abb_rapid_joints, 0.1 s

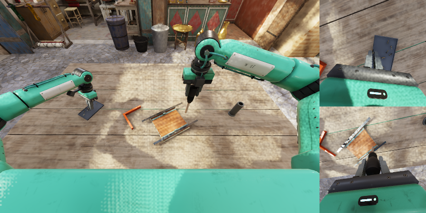R joints 87 41 -76 116 -86 102 76, 496 -149 269, -2 0 -100, 0 -100 0, 37. L joints 71 57 -84 86 80 -98 -1, 566 444 71, -28 15 -95, 50 87 -1, 6. Torso joints 616. Base. Head 0 52. Camera 131 1 640, 61 0 -79, 0 -100 0
T_ROB_R: MoveAbsJ [87.1,40.7,-76.4,116.5,-86.0,101.6,75.9], vmax, fine, tool0;
T_ROB_R: g_MoveTo 37.3;
T_ROB_L: MoveAbsJ [71.2,56.7,-83.9,85.9,80.4,-98.2,-0.6], vmax, fine, tool0;
T_ROB_L: g_MoveTo 5.9;
Set_torso [616.3];
Set_base [0.0,0.0,0.0];
Set_head [0.0,52.0];

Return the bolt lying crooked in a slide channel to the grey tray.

T_ROB_R: MoveAbsJ [87.6,40.6,-76.1,116.3,-85.5,102.0,75.9], vmax, fine, tool0;
T_ROB_R: g_MoveTo 27.9;
T_ROB_L: MoveAbsJ [70.1,57.4,-84.4,82.9,79.1,-97.3,-4.1], vmax, fine, tool0;
T_ROB_L: g_MoveTo 0.0;
Set_torso [611.0];
Set_base [0.0,0.2,0.0];
Set_head [0.1,52.0];
